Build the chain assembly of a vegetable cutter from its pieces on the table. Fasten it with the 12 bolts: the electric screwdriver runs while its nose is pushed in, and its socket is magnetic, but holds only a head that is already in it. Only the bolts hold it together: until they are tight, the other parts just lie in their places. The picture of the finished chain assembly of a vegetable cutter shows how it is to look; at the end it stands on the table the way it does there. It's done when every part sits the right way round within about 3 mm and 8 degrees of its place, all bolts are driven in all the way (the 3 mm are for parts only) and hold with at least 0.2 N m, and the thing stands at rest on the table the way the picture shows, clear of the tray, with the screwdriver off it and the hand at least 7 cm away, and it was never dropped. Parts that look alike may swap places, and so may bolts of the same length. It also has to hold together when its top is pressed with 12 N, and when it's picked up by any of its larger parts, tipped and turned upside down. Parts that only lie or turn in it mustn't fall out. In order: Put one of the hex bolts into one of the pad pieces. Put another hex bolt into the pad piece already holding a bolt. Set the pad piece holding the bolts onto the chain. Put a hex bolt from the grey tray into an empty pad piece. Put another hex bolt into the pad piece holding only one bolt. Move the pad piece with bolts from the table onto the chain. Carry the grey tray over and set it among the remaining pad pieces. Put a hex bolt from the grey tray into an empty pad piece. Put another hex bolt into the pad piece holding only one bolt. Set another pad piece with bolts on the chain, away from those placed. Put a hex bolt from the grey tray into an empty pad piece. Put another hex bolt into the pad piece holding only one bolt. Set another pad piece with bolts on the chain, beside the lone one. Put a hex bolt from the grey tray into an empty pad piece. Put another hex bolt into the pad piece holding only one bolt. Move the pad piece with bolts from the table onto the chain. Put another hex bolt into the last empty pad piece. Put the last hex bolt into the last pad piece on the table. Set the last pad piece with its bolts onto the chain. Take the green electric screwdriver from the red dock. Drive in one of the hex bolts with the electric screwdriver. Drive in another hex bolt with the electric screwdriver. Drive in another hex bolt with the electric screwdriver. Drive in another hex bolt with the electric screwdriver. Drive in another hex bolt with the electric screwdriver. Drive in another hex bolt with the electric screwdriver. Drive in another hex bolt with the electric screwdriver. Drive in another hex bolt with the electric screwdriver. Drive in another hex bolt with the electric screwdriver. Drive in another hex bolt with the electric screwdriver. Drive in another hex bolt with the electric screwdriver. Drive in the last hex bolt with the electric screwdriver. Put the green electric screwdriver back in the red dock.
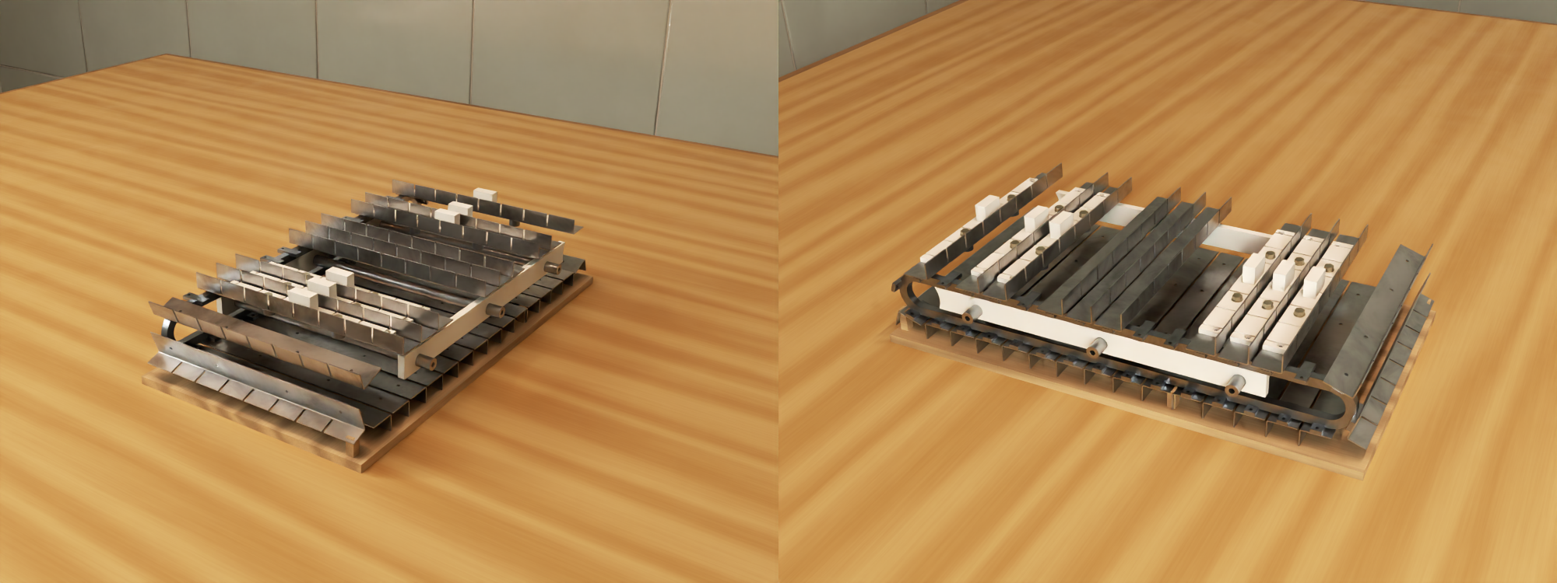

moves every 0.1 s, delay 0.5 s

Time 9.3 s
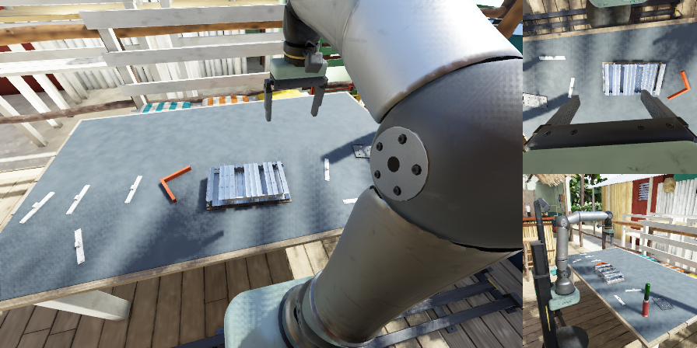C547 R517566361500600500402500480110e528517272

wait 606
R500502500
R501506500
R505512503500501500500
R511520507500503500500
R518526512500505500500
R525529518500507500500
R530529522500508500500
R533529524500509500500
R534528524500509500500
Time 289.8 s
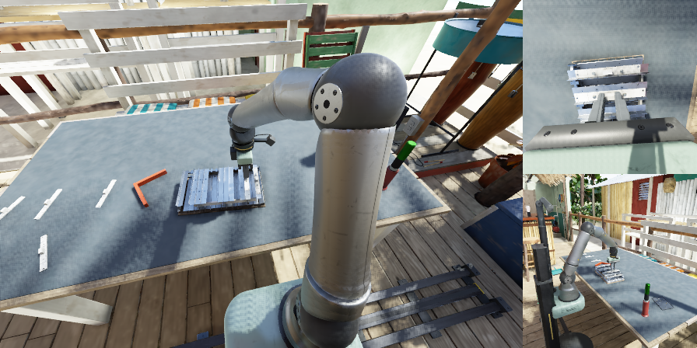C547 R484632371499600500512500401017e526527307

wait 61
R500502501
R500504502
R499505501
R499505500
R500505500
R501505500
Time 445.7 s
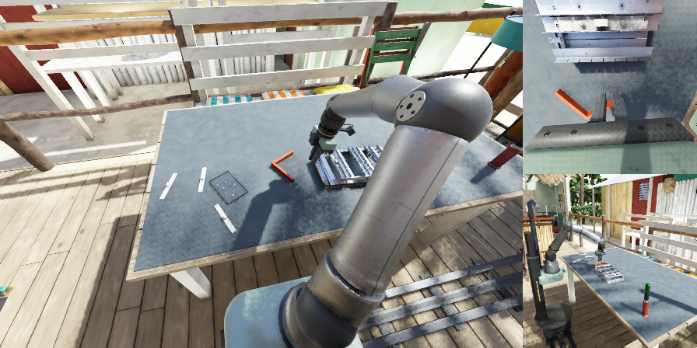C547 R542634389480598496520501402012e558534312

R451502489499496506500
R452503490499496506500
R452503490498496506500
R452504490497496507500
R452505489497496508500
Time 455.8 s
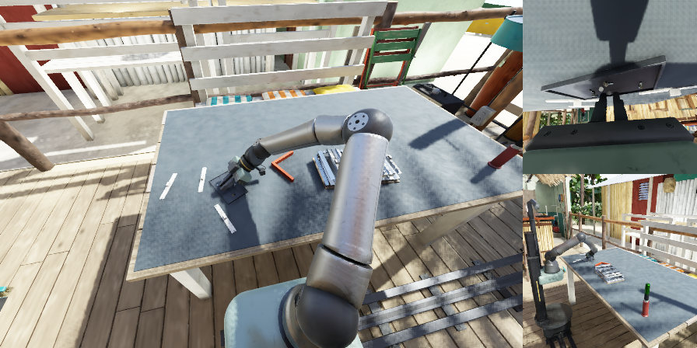C547 R457652371428563471538500407011e557563342

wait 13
R500501499500500499497
hold
R500501500500500500497
R500501500500500500500
hold
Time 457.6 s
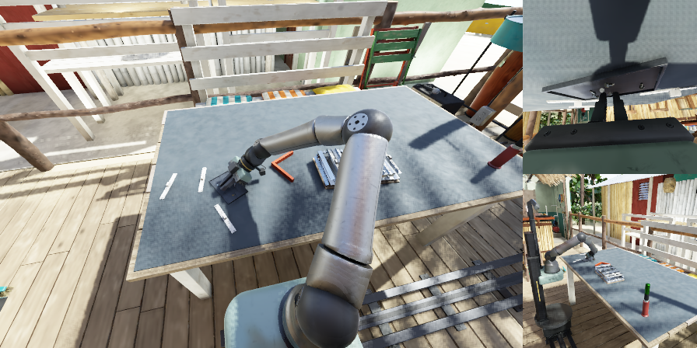C547 R457652371428563471538500407011e557563342

hold
hold
hold
hold
hold
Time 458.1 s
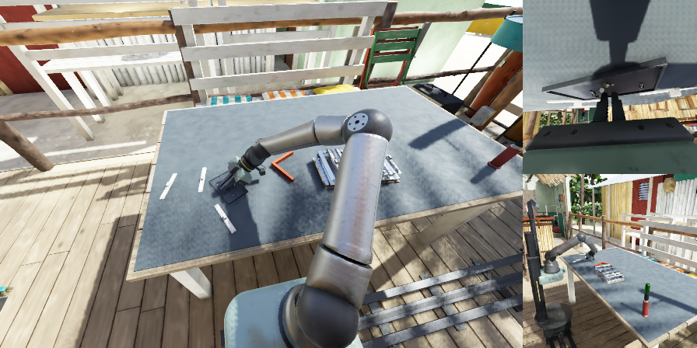C547 R457652371428564471538500407006e557563342

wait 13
R500499500
R500495499
R499491500501500498500
R498490502503500493500
R496491503505500486500
R494493504508500480500
R492495506510500475500
R492496507511500472500
R489497510512502472500
R484498515511505473500
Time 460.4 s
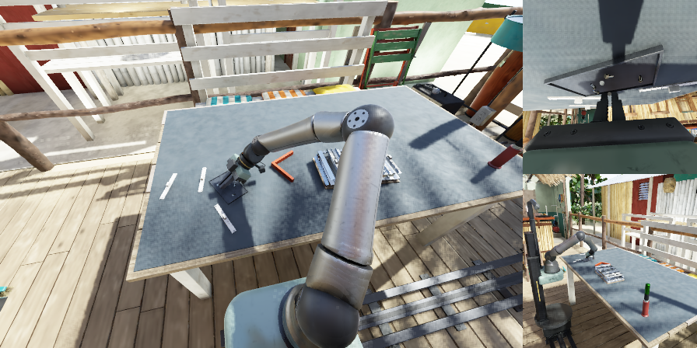C547 R457649372432568472537500407006e553558340

R480499519509509475500
R478500520507511477500
R477500521506511477500
R476501522506512477500
R476503520505511477500
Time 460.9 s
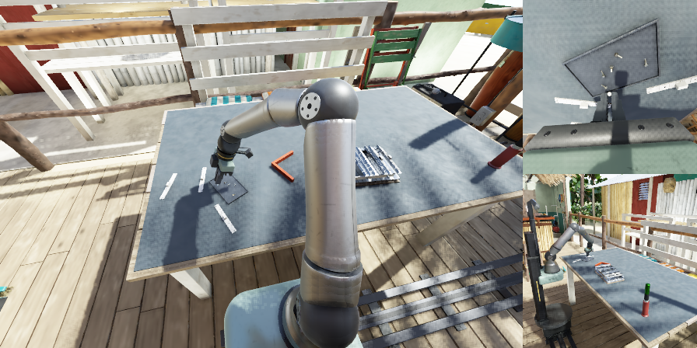C547 R453647375469594488536500407006e523541329

R479504518503509477500
R483506514503507479500
R489507509502504483500
R495508504501502489500
R499510502
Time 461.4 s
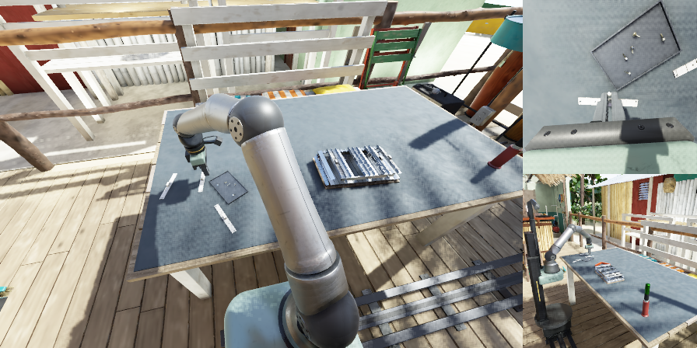C547 R441646386513599502518500402006e493551328

R500508500500500498500
hold
R500502500
hold
hold
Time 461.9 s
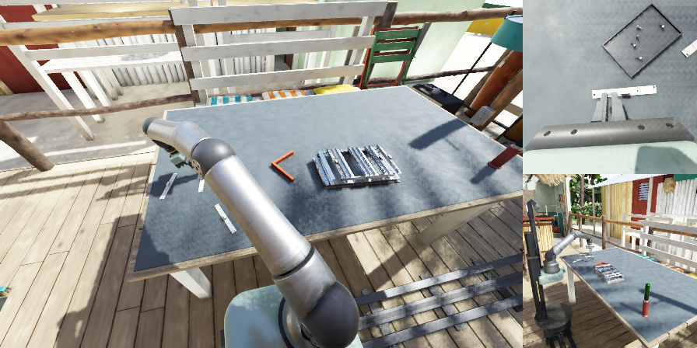C547 R433649392545589503506500400006e470576331

hold
hold
hold
hold
hold
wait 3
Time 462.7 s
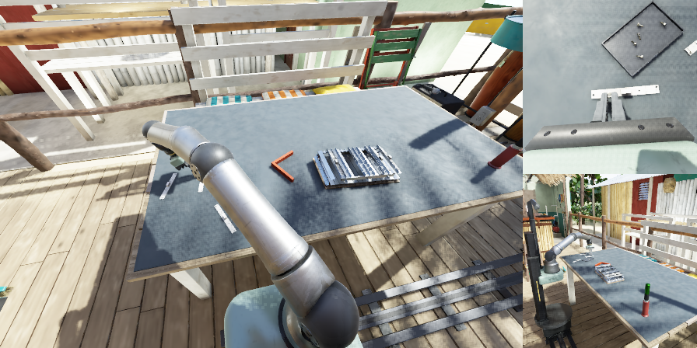C547 R433650392546589503507500400006e470578331

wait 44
R500501500
R501504499
R501505499
R500505500
R500505500
R500503500
R500502500
hold
hold
R500501499
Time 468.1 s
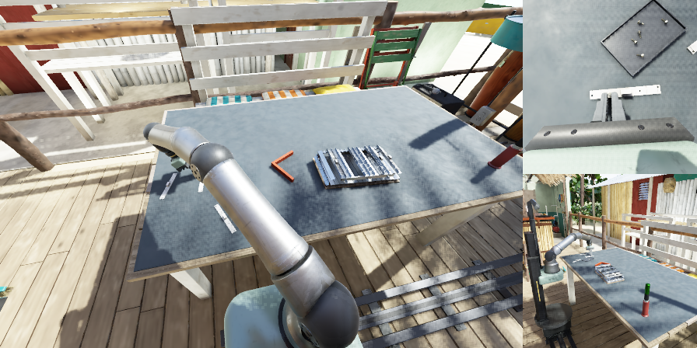C547 R433653392546589503507500400006e470578331

R501502499
hold
R502502501
hold
R501502502
R499500501
